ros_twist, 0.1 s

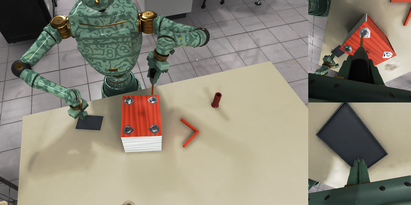R 436 -189 30, 0 0 -100, 80 -60 0, 2. L 454 236 366, 15 -31 -94, 88 48 -2, 36. Base. Camera 1204 206 1219, -58 3 -82, 7 100 -2

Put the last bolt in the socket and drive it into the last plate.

right_twist: {linear: {x: 0.015, y: 0.089, z: 0.161}, angular: {x: 0.32, y: -0.03, z: 0.35}}
right_gripper: {position: 0.000}
left_twist: {linear: {x: 0.017, y: -0.130, z: -0.005}, angular: {x: -0.88, y: -0.07, z: -0.33}}
left_gripper: {position: 0.026}
cmd_vel: {linear: {x: 0.000, y: 0.000}, angular: {z: 0.00}}
